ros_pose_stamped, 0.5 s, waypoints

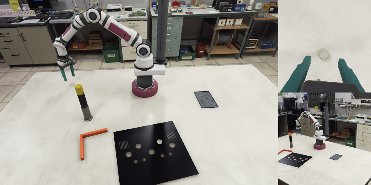R -74 -501 74, -11 -10 -99, -83 56 3, 54. Camera 883 -28 675, -78 -1 -62, 2 100 -3
pose: {position: {x: -0.0741, y: -0.5011, z: 0.0736}, orientation: {x: 0.468, y: -0.881, z: 0.020, w: 0.071}}
gripper: {position: 0.0540}

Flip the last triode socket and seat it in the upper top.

pose: {position: {x: -0.0592, y: -0.4960, z: 0.0636}, orientation: {x: 0.233, y: -0.944, z: 0.011, w: 0.232}}
